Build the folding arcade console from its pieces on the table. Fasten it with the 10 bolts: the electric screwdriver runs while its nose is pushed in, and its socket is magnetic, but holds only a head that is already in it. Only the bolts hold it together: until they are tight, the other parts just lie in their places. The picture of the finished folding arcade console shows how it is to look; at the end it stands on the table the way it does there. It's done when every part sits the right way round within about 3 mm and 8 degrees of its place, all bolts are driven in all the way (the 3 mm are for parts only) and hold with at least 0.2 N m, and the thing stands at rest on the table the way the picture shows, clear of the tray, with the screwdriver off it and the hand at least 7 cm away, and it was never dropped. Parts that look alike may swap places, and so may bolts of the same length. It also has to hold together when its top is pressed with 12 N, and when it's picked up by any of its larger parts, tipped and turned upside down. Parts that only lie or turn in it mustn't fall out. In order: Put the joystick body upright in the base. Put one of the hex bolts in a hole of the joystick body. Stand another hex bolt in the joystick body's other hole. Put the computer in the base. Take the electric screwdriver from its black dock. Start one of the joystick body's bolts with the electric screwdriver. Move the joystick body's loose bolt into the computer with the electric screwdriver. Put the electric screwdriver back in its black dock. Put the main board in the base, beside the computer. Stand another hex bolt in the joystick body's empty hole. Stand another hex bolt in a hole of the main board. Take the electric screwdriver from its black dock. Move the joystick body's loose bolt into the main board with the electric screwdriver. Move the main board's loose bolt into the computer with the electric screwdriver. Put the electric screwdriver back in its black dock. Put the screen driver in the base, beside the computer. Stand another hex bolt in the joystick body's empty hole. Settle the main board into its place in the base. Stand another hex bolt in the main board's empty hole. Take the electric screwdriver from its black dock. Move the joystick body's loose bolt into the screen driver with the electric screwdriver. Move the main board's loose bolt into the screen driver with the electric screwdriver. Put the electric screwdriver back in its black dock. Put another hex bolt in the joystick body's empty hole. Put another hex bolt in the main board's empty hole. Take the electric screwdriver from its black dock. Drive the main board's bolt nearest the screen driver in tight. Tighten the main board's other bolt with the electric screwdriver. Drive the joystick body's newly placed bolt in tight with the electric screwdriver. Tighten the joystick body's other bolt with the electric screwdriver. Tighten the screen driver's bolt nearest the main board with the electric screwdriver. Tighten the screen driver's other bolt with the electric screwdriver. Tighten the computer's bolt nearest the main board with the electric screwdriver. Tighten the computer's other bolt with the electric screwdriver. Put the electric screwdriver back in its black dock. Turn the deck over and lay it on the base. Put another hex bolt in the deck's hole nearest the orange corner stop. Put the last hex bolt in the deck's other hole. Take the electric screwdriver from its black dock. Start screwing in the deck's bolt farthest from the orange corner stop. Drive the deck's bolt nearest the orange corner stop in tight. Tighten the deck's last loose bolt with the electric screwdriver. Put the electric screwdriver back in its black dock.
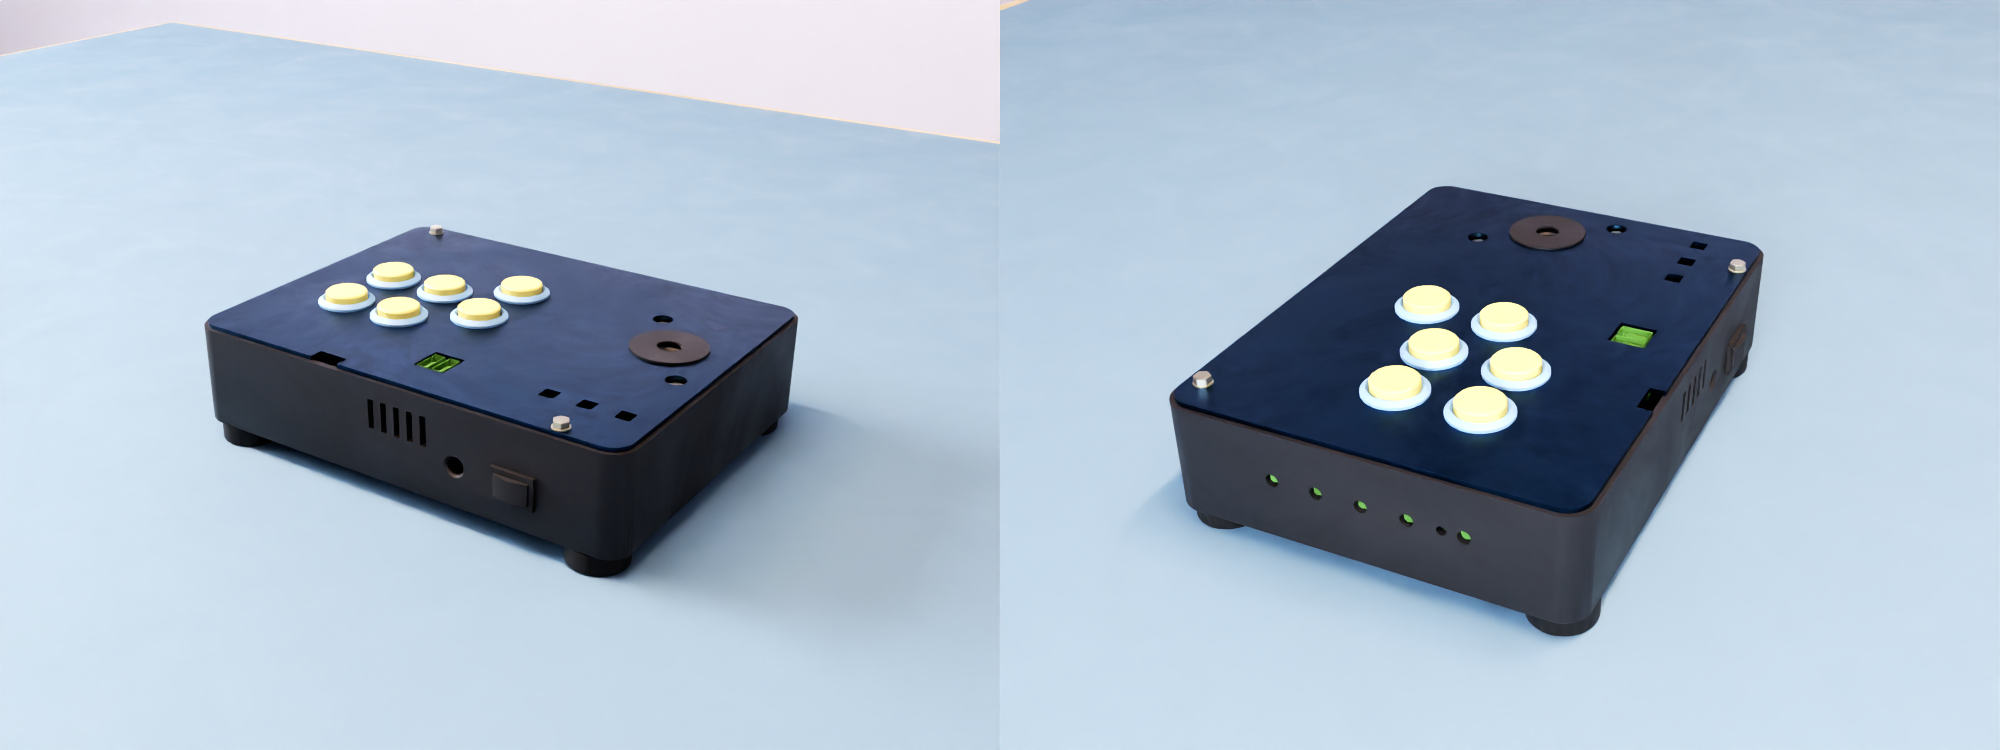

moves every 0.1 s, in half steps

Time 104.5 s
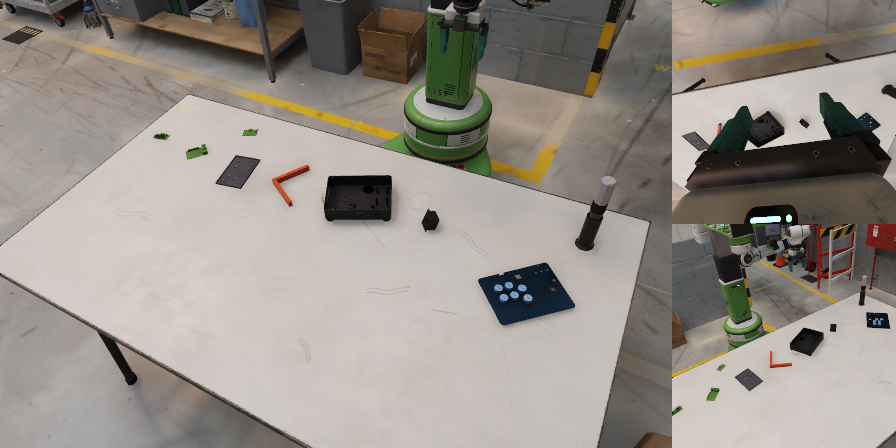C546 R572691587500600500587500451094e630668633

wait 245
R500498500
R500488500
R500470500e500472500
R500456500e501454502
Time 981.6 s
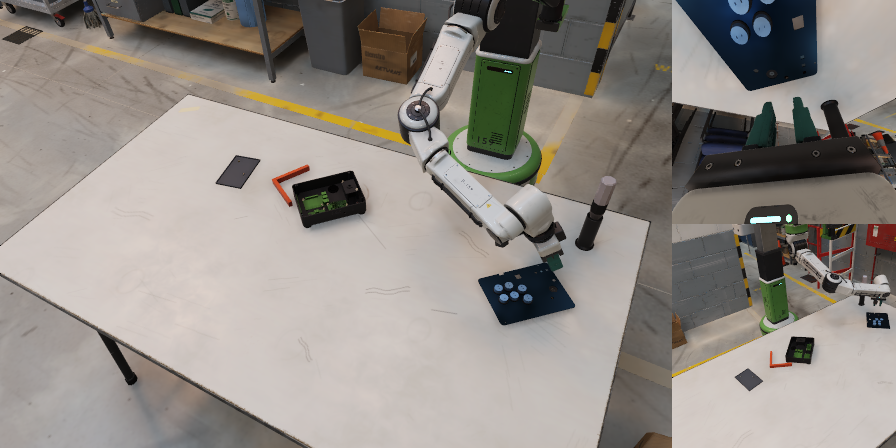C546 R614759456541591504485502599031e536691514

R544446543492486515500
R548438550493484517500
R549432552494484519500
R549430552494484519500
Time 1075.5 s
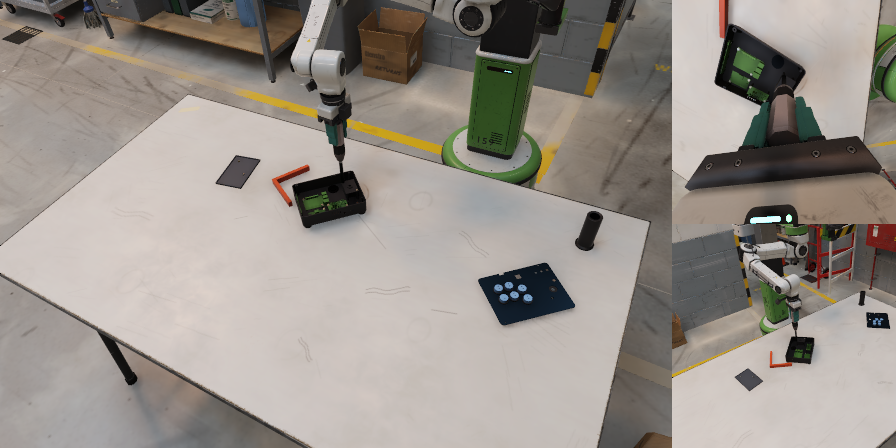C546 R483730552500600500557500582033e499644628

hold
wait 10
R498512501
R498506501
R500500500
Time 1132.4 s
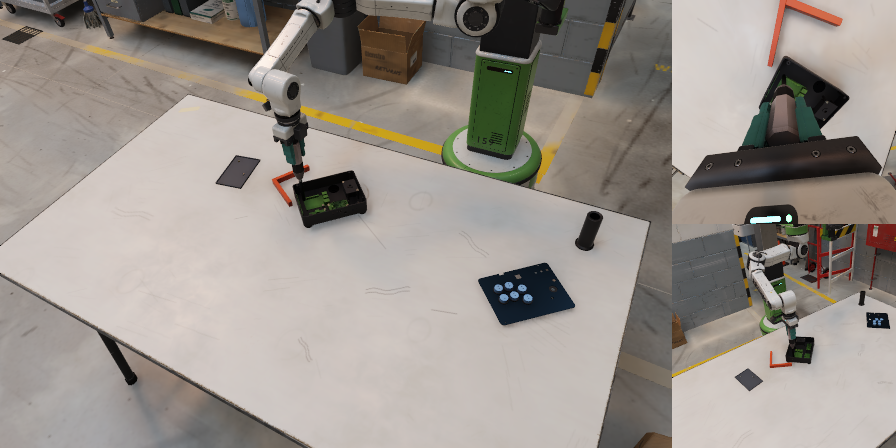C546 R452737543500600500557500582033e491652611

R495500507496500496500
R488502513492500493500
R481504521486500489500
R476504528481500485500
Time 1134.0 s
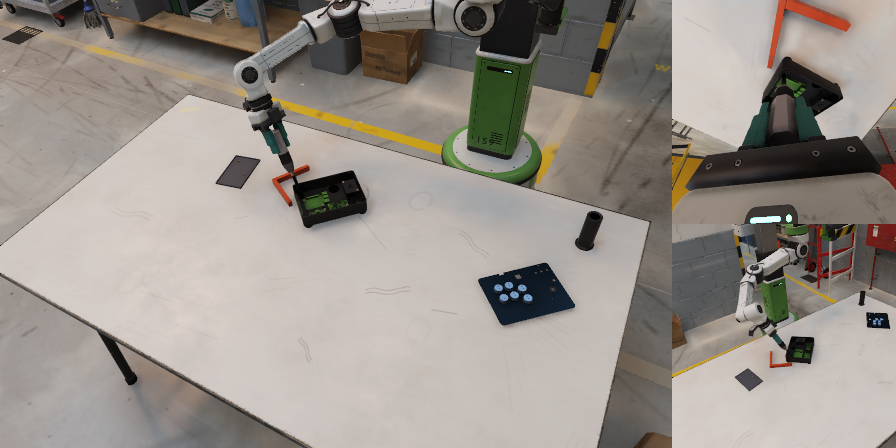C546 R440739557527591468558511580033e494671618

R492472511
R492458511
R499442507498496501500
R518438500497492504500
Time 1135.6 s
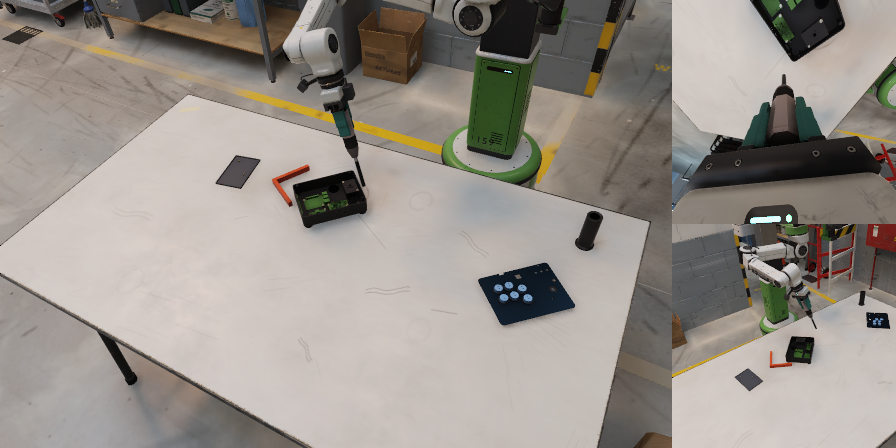C546 R493711534520595476519520596033e499647629

R590470457499480507500
R591472458501480506500
R592472456501480506500
R594474455500480509500
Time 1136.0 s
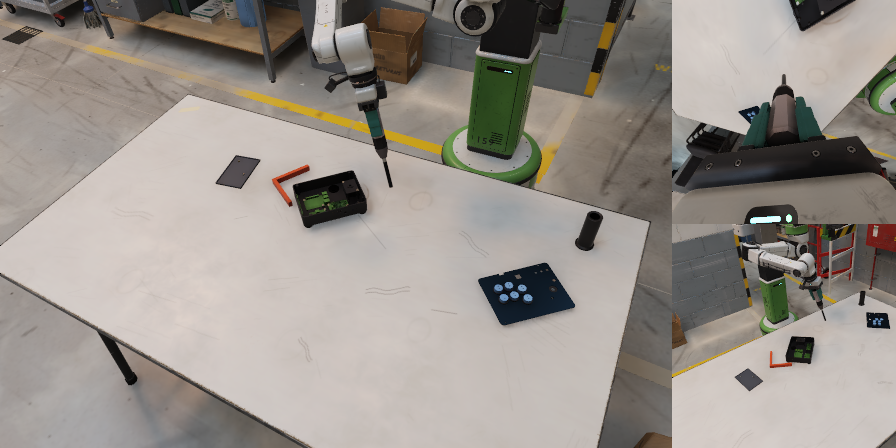C546 R513705525518596480503520598033e496640620

R594474455500480509500
R592472456501480506500
R592472456501480506500
R591470454501480506500e497470410
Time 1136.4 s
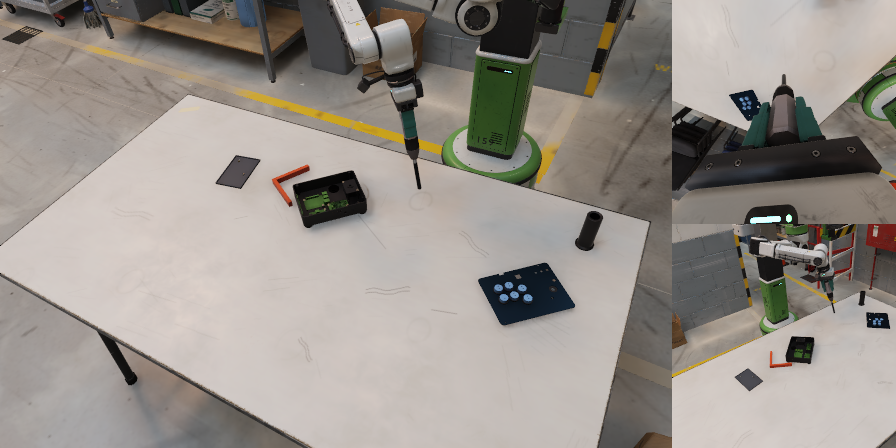C546 R533700515515597483488519597033e494631603

R590470452501480506500e495494402
R589470455501482506500e498500398
R591470458501480506500e502496394
R593474462501480506500e508502388
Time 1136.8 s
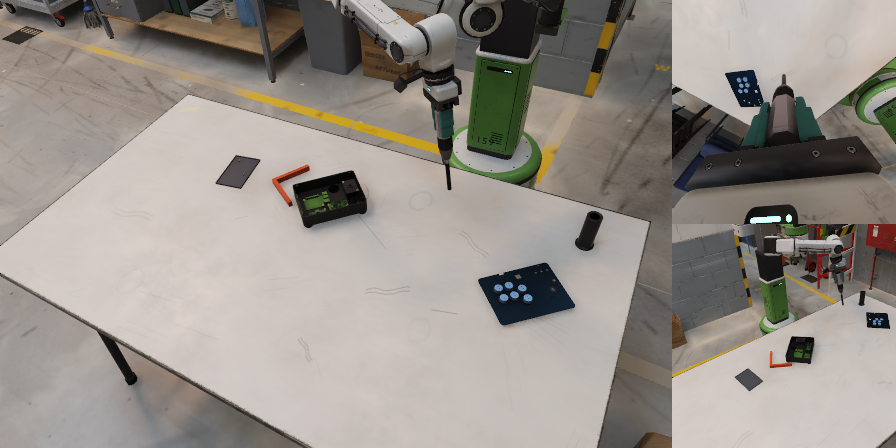C546 R553694505512598486472517595033e494629581

R596480460502480504500
R599484461502480504500e532494381
R599486465501480506500e538506380
R599490470501478506500
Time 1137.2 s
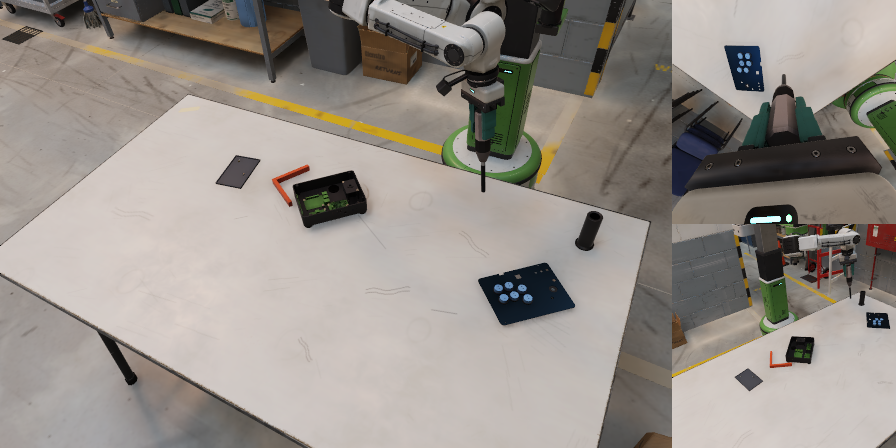C546 R574692498510599489458514590033e500629555

R602494471503478505500
R604498474503480505500
R601504478502480504500e571508397
R600508481502478504500e572532399
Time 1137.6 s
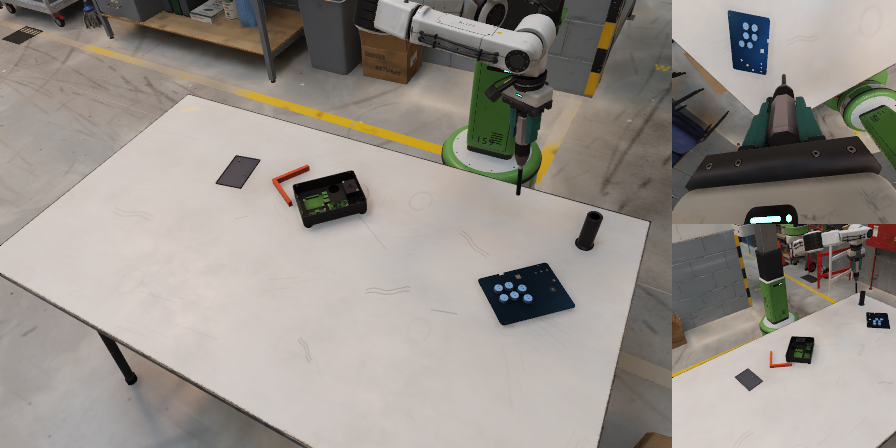C546 R595692492507599493444510582033e514628532

R603514486502478504500
R605518490503480505500e592516415
R604520492503480505500
R606522493502478504500
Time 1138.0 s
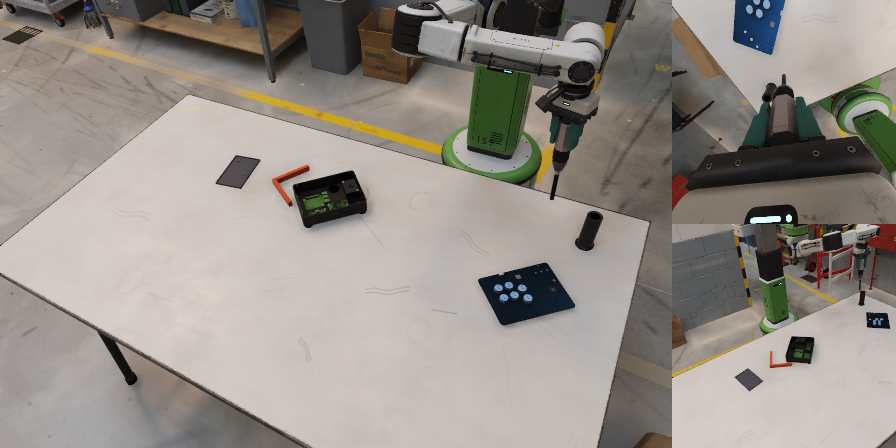C546 R618697490504600496431505572033e533633513

R604522492502478504500
R600524494504480503500
R594522495504482503500
R583520496504484503500
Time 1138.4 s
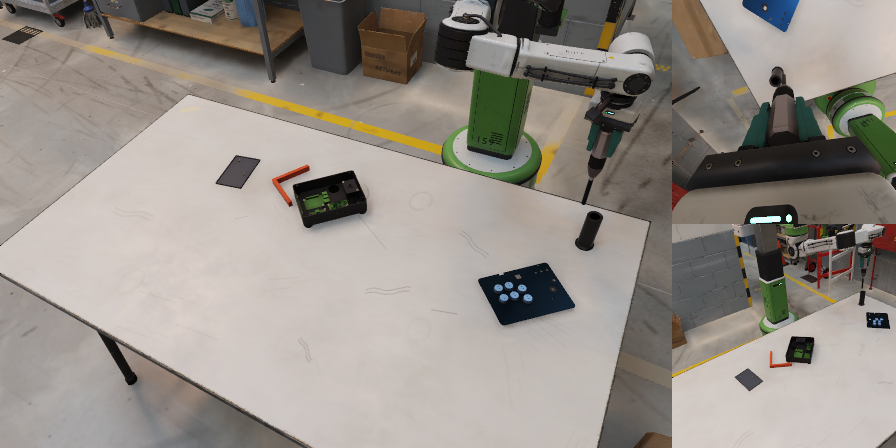C546 R639703488502600499421502562033e554636502

R565518496501486502500
R544520498501490502500
R522520500
R508516498
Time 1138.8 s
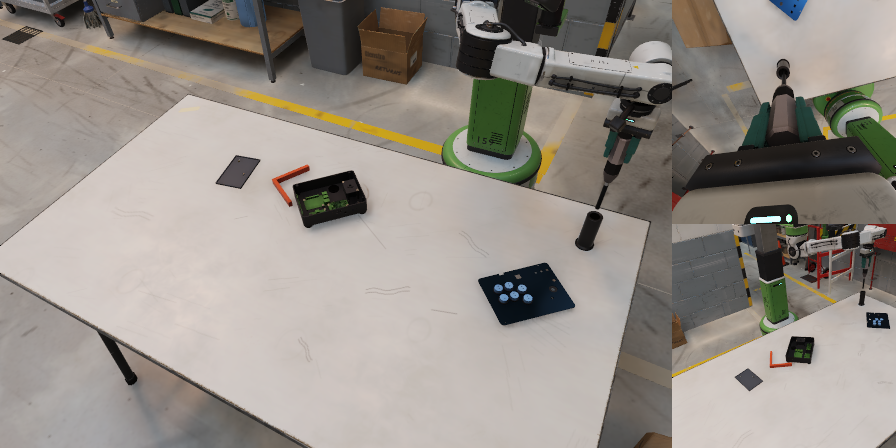C546 R647708488500600500418500557033e565640499

R502506499
hold
hold
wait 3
R500506500
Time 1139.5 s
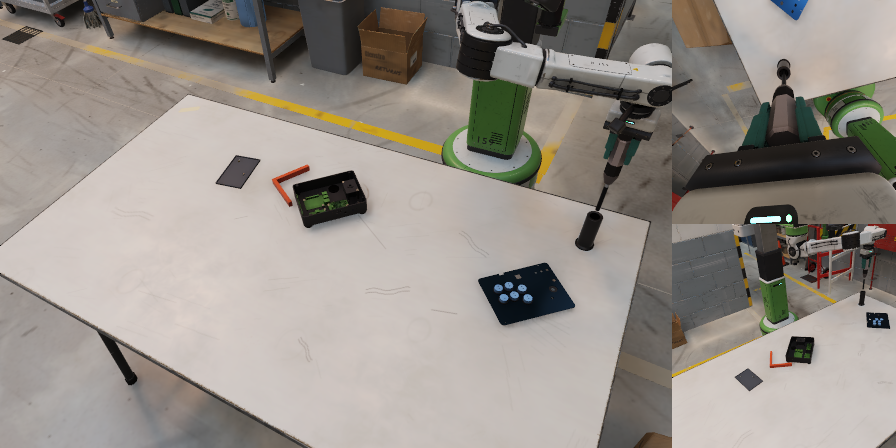C546 R647708488500600500418500557033e566640498

R500522500
R500544500
R500566500
R500576500
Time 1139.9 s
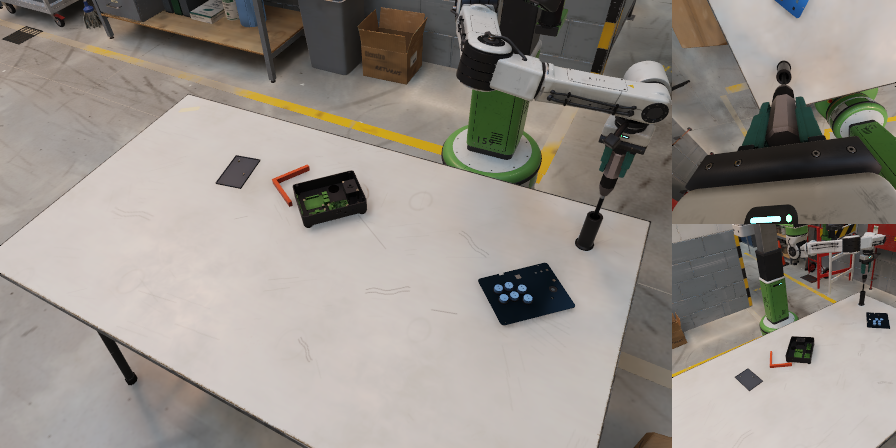C546 R647720488500600500418500557033e566645497

R500578500
R499566503
R499550503
R500538500
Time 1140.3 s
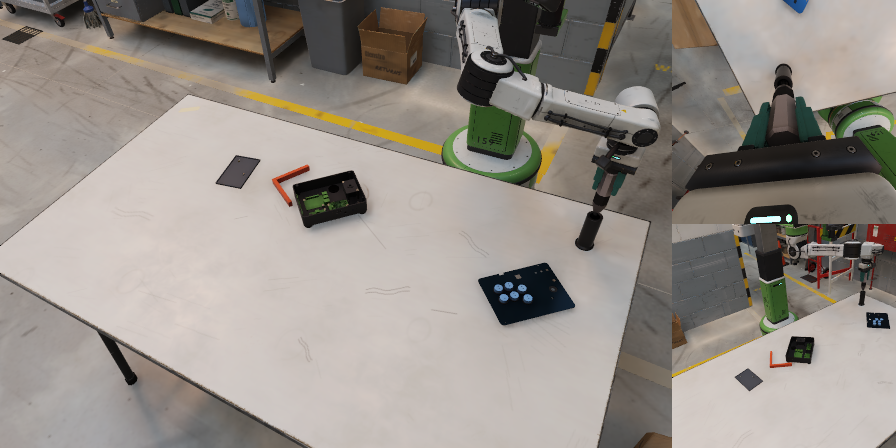C546 R647733488500600500418500557033e567654496

R502532499
R500526500
R500520500
R500512500
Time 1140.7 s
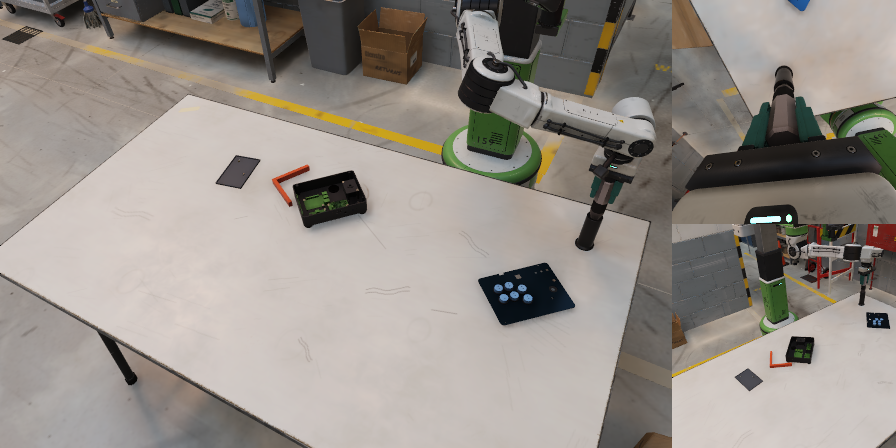C546 R647740488500600500418500557033e568657496

hold
hold
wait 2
R500500500502500499517
hold
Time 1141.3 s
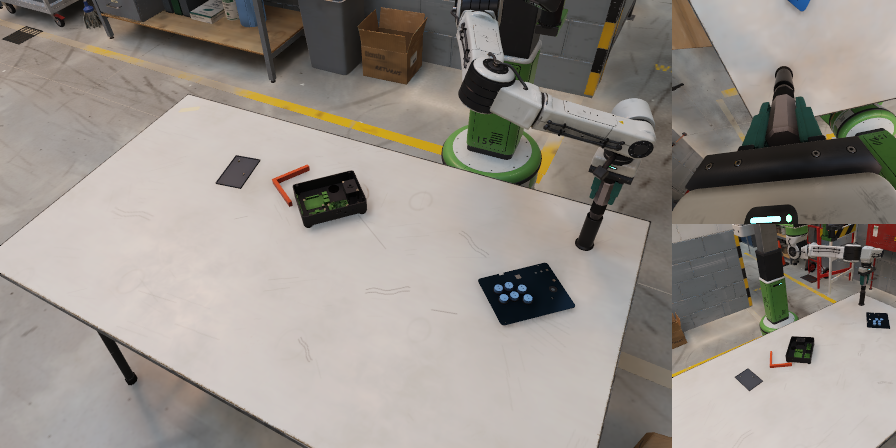C546 R647740487500600500418500557033e568658496

hold
hold
hold
hold
hold
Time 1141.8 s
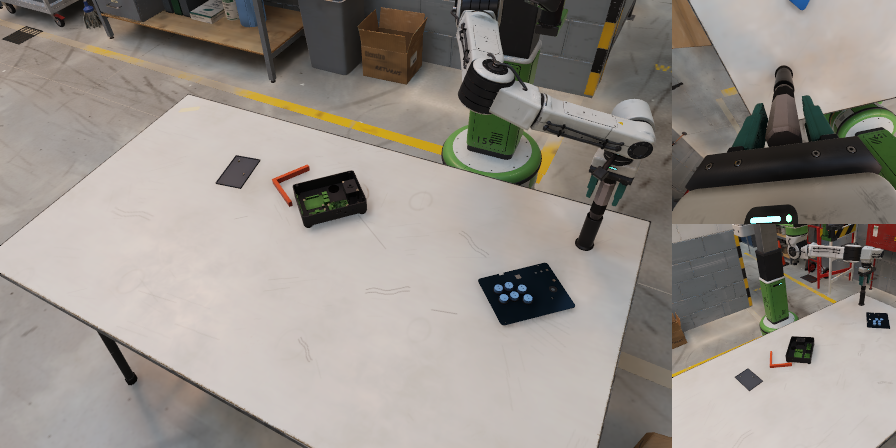C546 R647740488501600501418500557050e568658496

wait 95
R500490500
R500474500
R500456500
R500438500
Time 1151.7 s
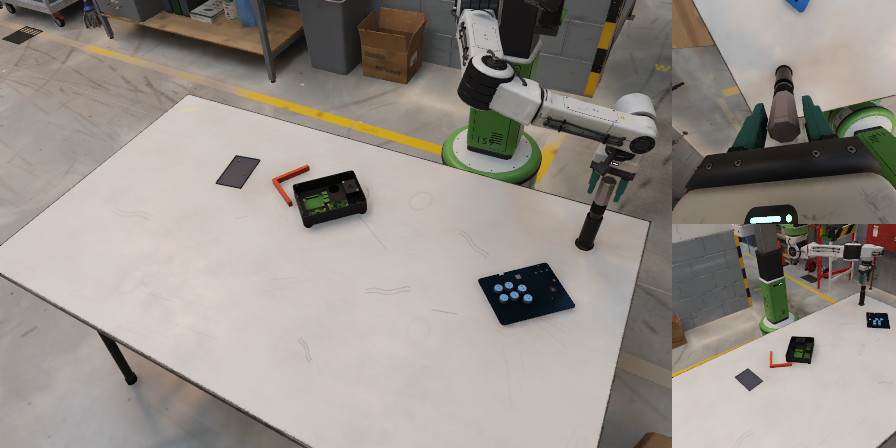C546 R647735487501600501418500557050e568655496

R499428498
R499430498
R492446493498502501522
R479466486500506500500
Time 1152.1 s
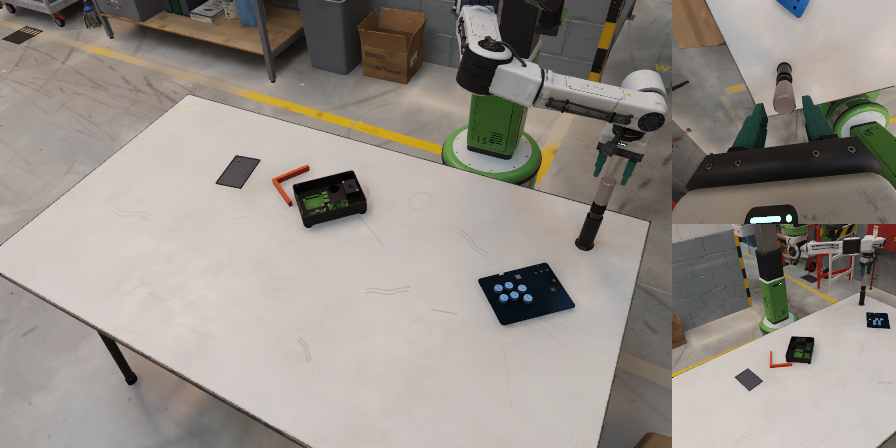C546 R647721487500600500418500557050e566647497

R464492478501510497500
R449516470501516497500
R436536463501520497500
R428550456503524496500
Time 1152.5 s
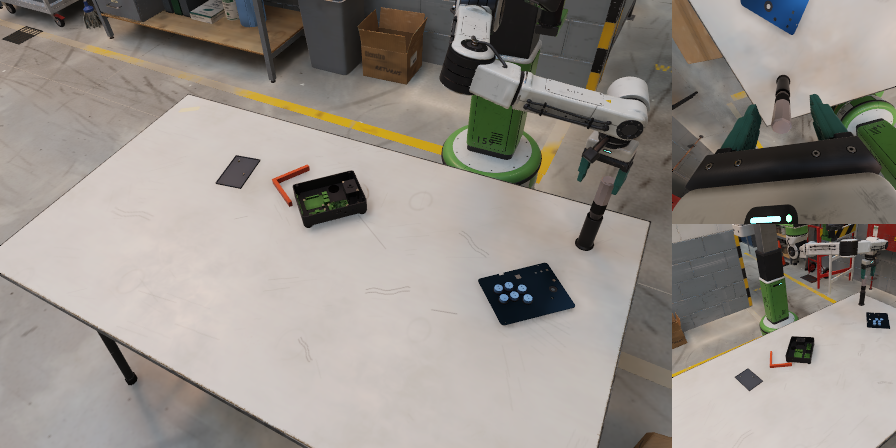C546 R636723480502600501425501566072e556648499

R424554451502524495500
R424552451502524495500
R422552452503526496500
R424554451503526496500
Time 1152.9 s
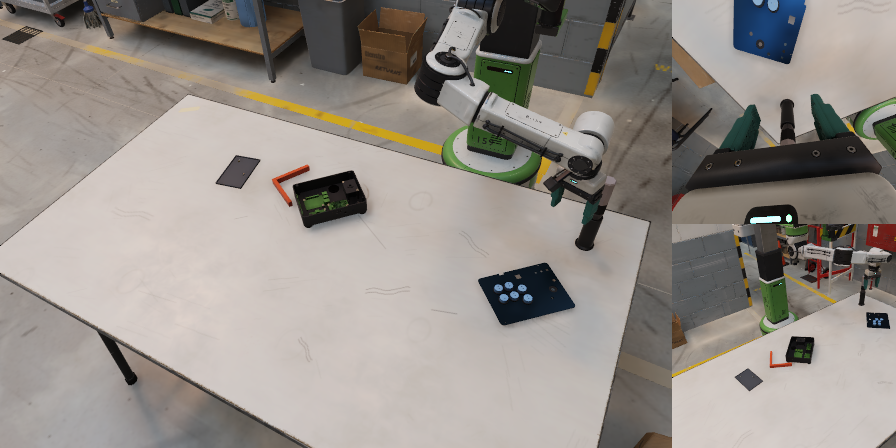C546 R620735470506600502438502579072e544656503

R424552451501524497500
R423550449501524497500
R423550449503526496500
R422552452503526496500
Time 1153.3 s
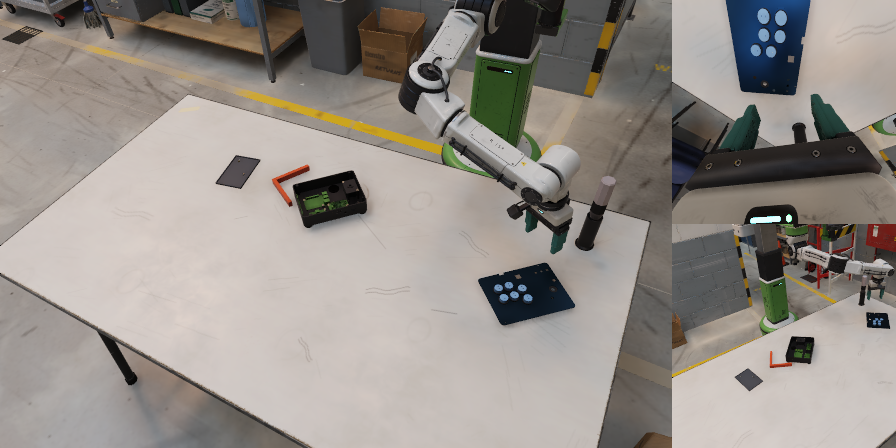C546 R603746459509600503454502589072e536664507

R425556455503524496500
R433564456503524496500
R445568463503522496500
R461564477501518497500
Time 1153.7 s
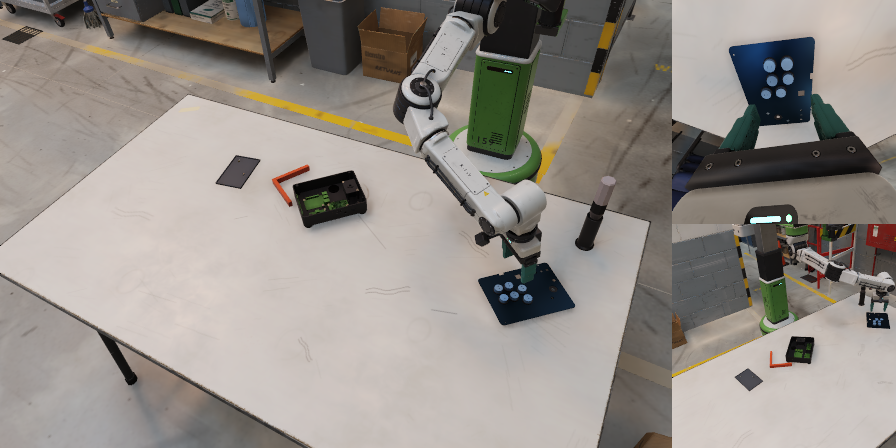C546 R589760450513599504471500596072e534675509

R478552487501512497500
R490536494500506500500
R497522499
R500508500
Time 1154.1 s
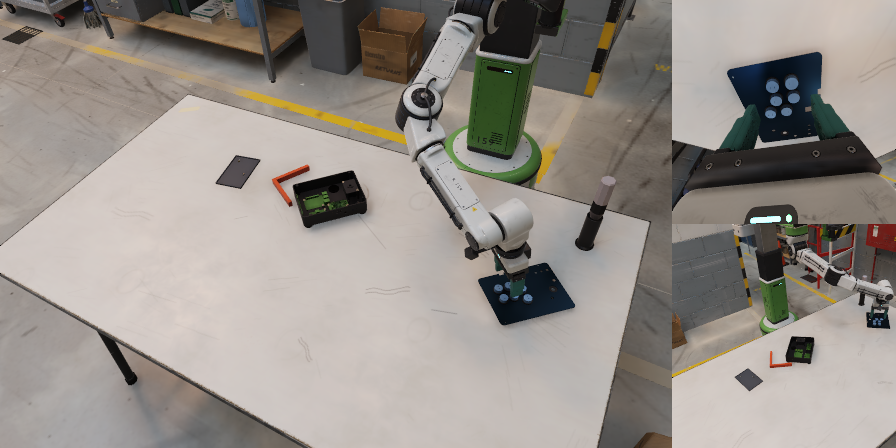C546 R586768448513599503476500597072e535680510

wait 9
R500500500
hold
hold
hold
hold
hold
R500506500500500500490
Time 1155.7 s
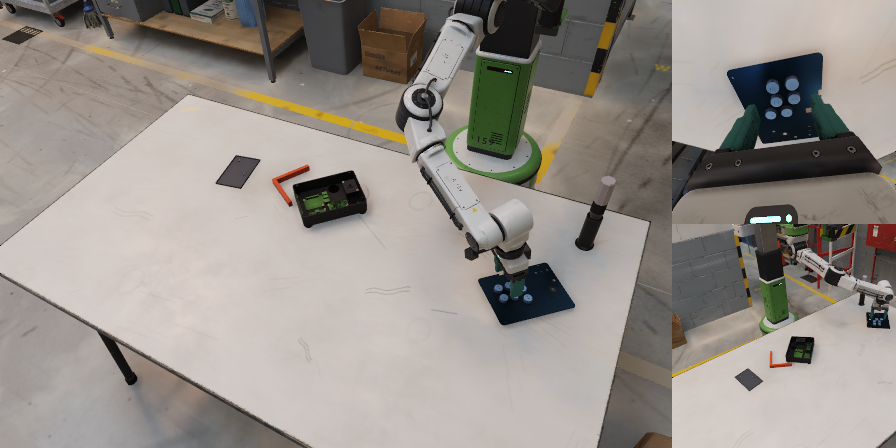C546 R586769448513599503476500597072e535680510

R501522502
R502536504
R502544504
R501542502
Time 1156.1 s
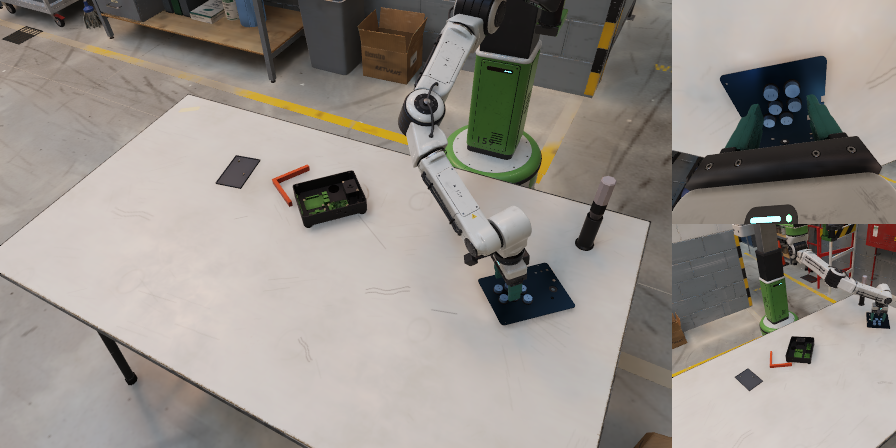C546 R586775448513599503476500597062e537685510

R500532500
R500518500
hold
hold
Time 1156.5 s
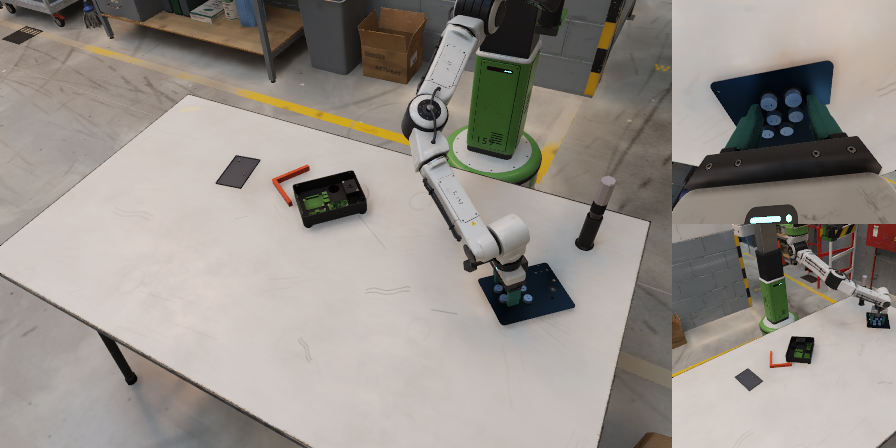C546 R586780449513599503476500597062e538688510

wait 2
R500500500500500500460
R500500500500500500460
R500500500500500500460
R500498500500500500460
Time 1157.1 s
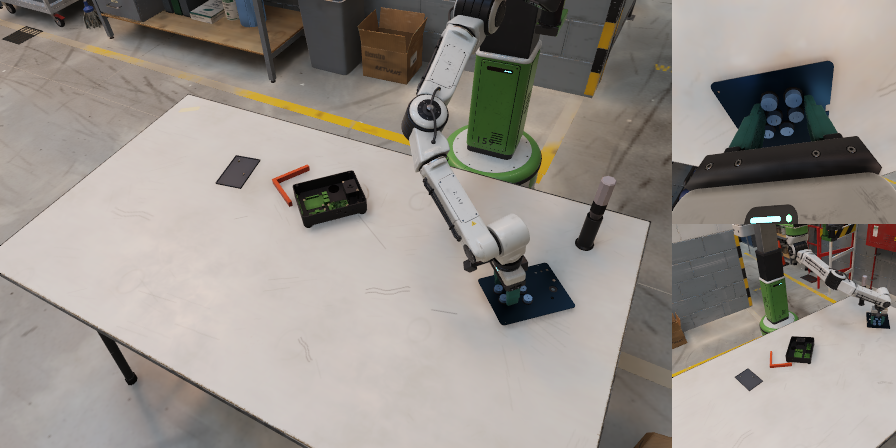C546 R586780448513599503476500597052e538688510

R500498500500500500460
R500498500500500500490
R500498500500500500490
R500498500500500500490
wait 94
R500496500
R500486500
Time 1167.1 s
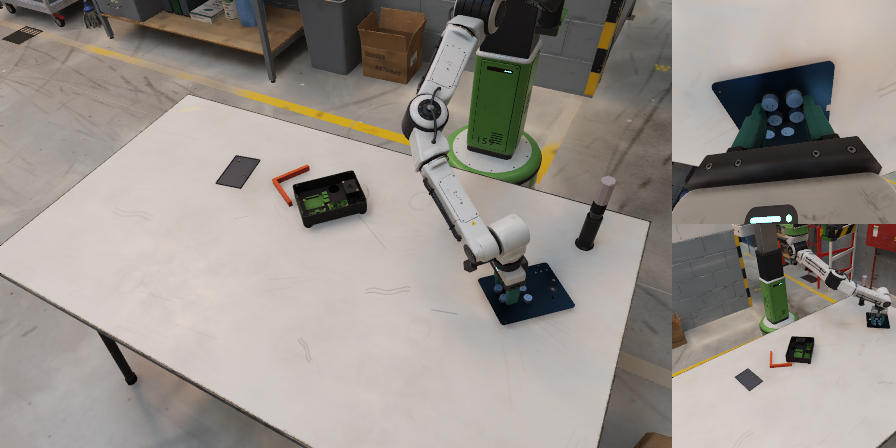C546 R586780448513599503476500597051e539688510

R500472500
R500456500
R500448500
R499450498
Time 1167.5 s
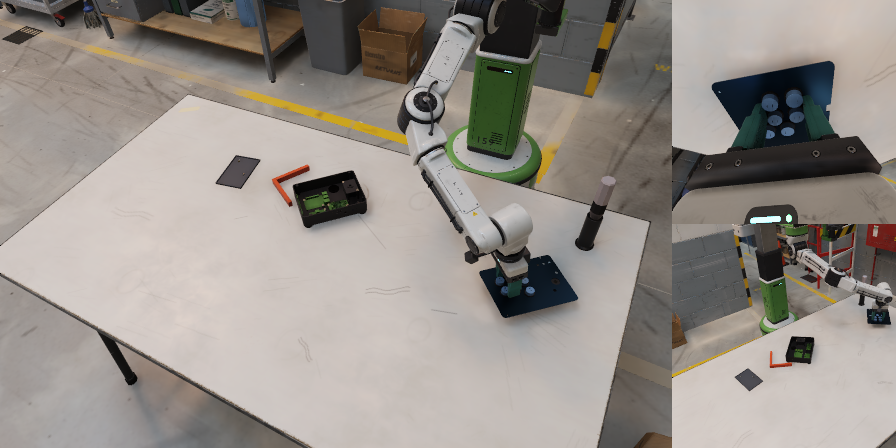C546 R586771448513599503476500597051e536682510

R500458500
R501470502
R500480500
R500490500
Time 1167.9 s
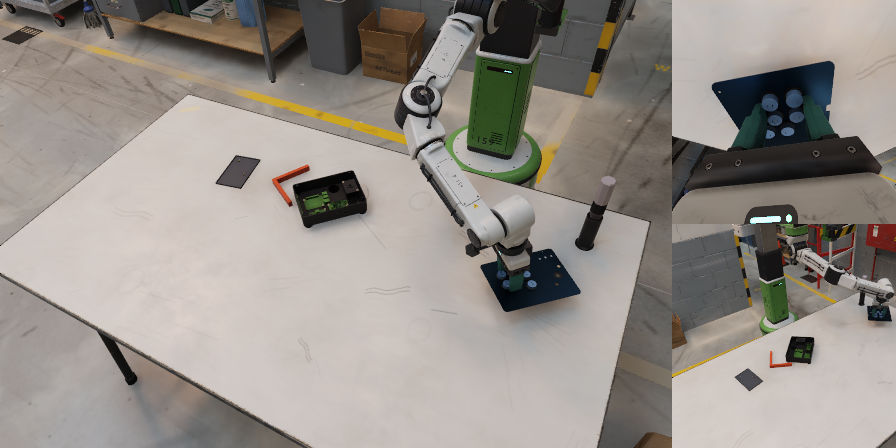C546 R586765448513599503476500597051e534679510

hold
hold
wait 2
B500499500
B499494500
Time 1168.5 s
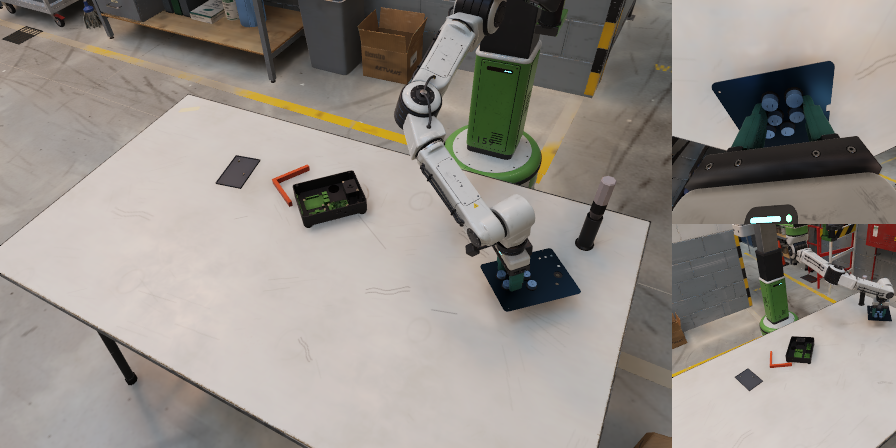C546 R586765448513599503476500597051e534678510

B497485500
B494477500
B493469500
B492462501
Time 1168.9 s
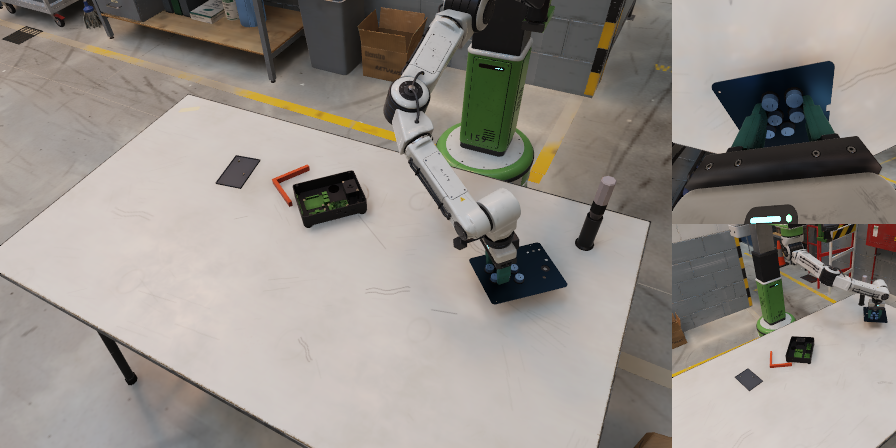C546 R579765455513599503476500597051e526678517

B490456501
B489451500
B488447500
B488444501
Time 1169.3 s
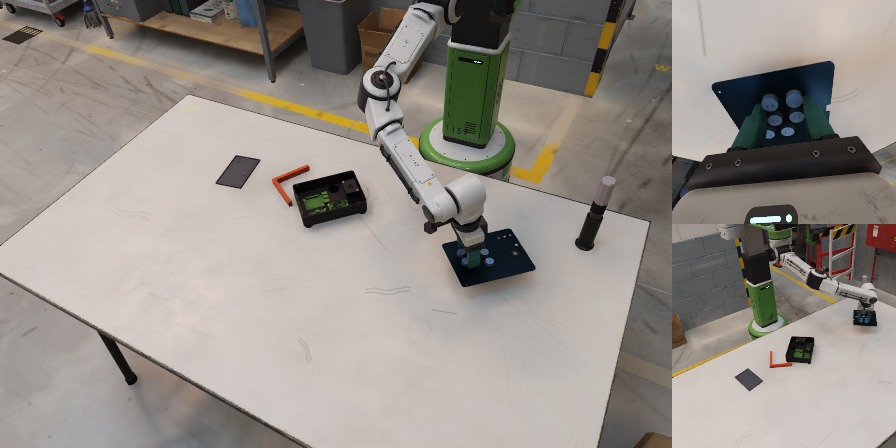C546 R562765469513599503476500597051e510678531

B487443501
B487444500
B488446500
B489448500
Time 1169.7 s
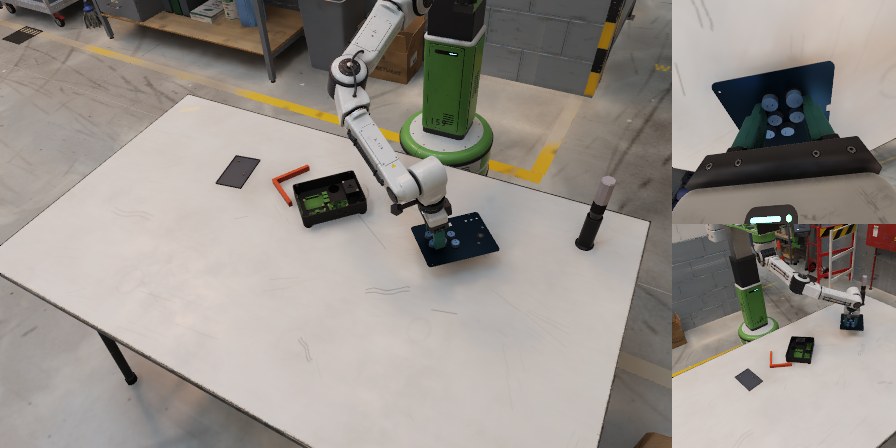C546 R543765486513599503476500597051e491678547

B490453500
B490459501
B492465501
B494473500
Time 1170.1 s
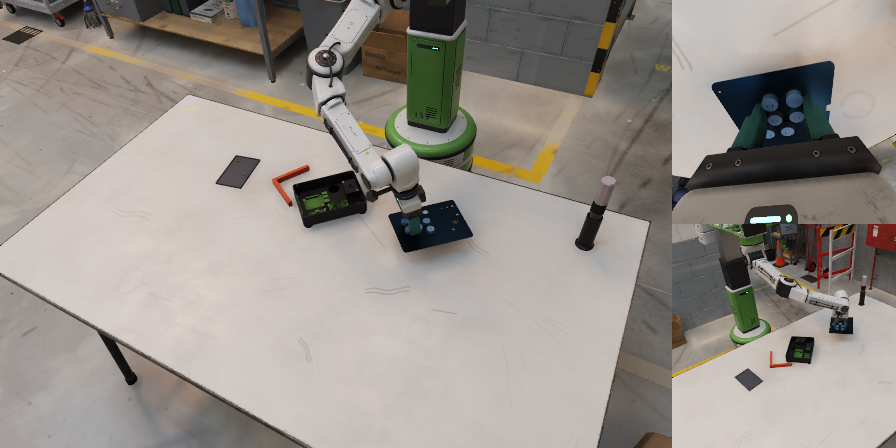C546 R530765499513599503476500597051e477678560

B496481500
B498490500
hold
hold
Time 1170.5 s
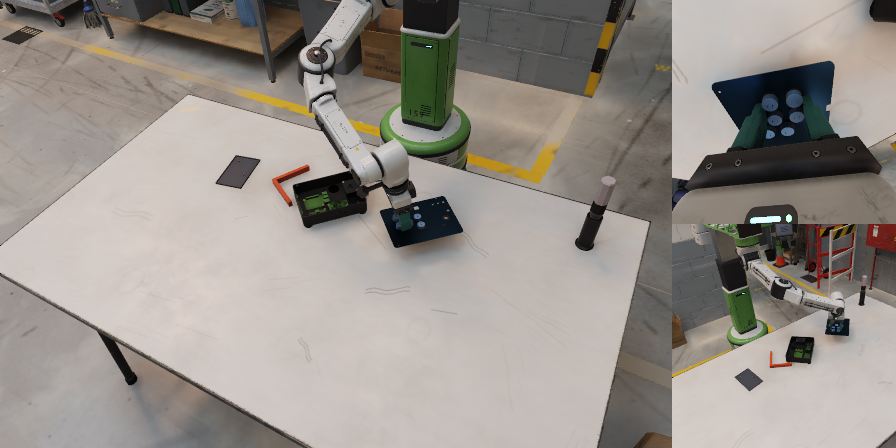C546 R525765502513599503476500597051e473678563

hold
hold
hold
hold
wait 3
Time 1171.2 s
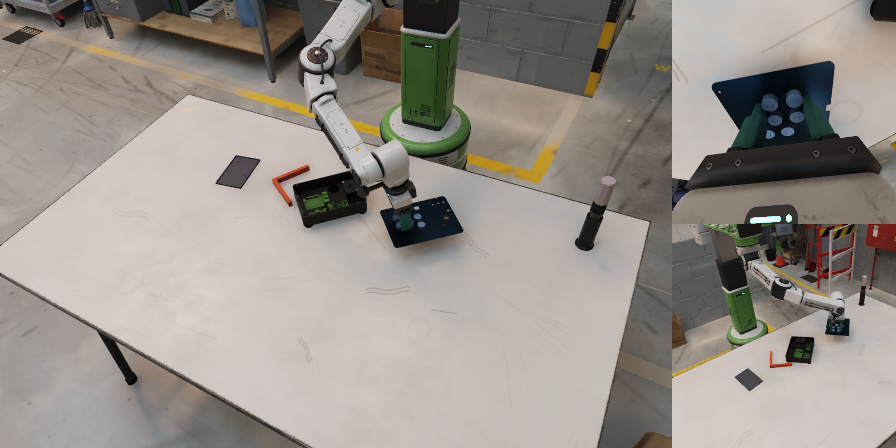C546 R525765502513599503476500597051e473678563

hold
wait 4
R499494503500494496500
R498486505500484491500
R496476509497470486500
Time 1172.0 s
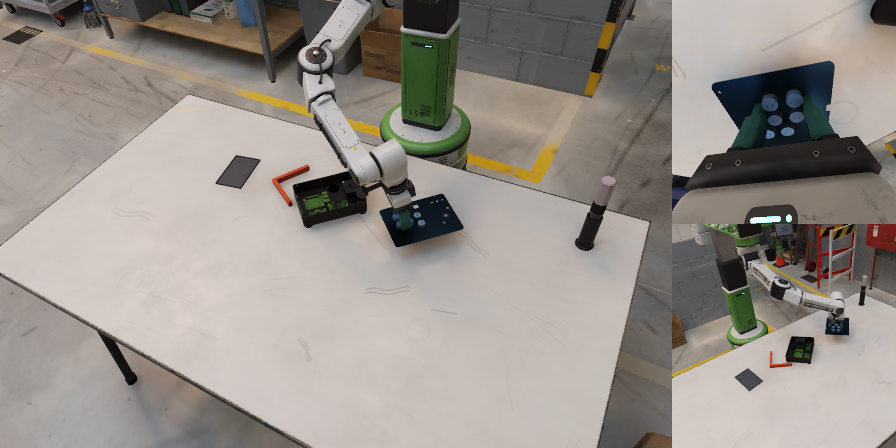C546 R525764502516599504471501596051e472679564

R495466512496458479500
R490460516494450476500
R488458517493446472500
R488458517489444470500
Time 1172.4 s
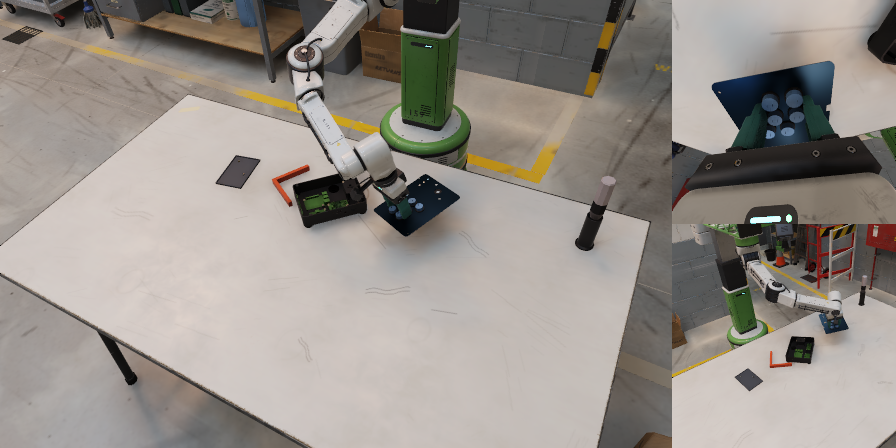C546 R523756505530595508440512579051e465680569

R488456517486446469500
R488456517484446468500
R488456517482446469500
R488458517479448468500
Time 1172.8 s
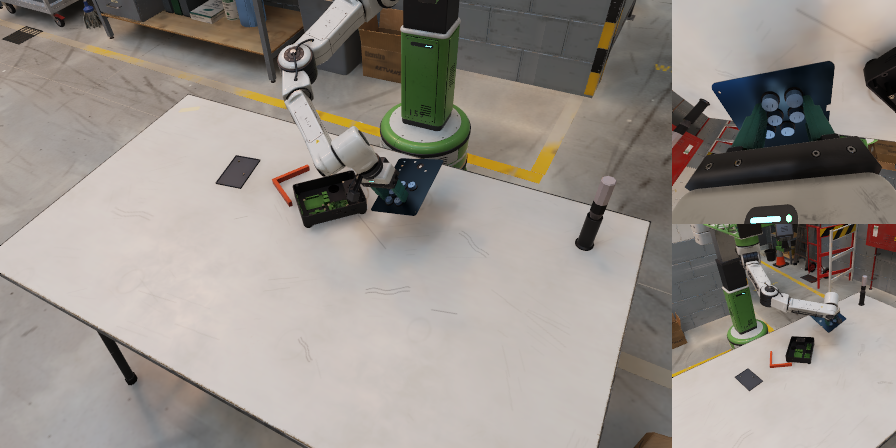C546 R521747509547587513419536547051e459684575

R488456517477452467500
R488458520476452465500
R488460520473452464500
R487464522470456464500
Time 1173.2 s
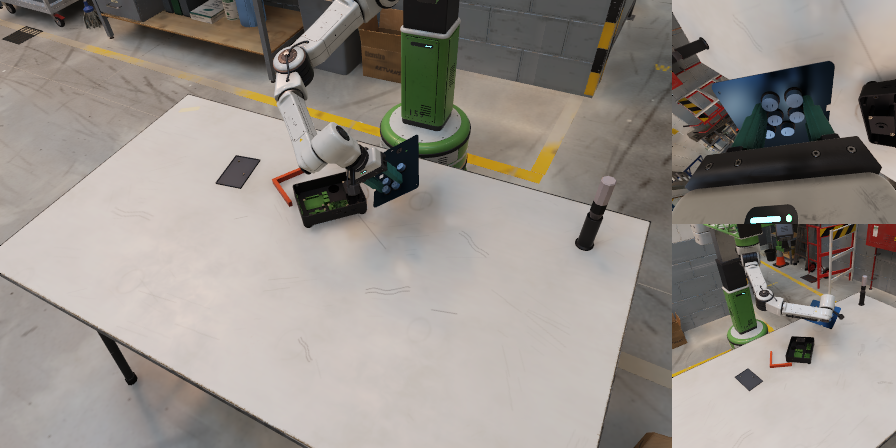C546 R518739513562577517422562508051e455688581

R484468526468458464500
R484474531467458465500
R482476531464460464500
R480478535463464463500
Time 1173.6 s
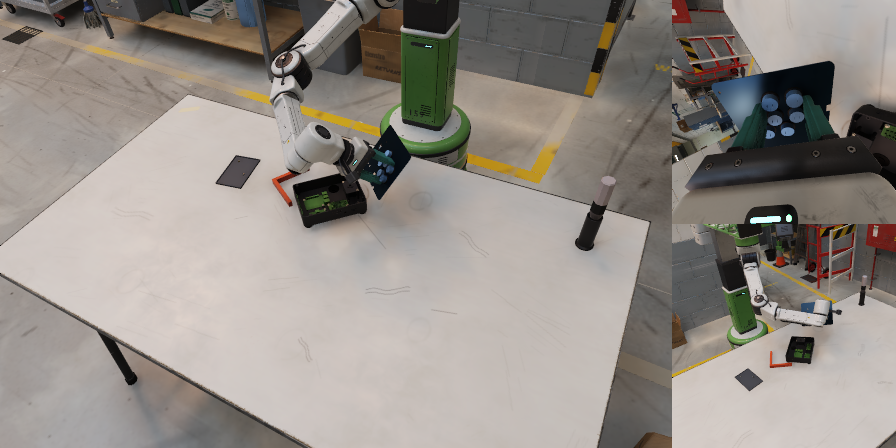C546 R514733519575563521444576469051e452695588

R478480536462466461500
R478484536460466462500
R477488539459468463500
R478488540458472461500
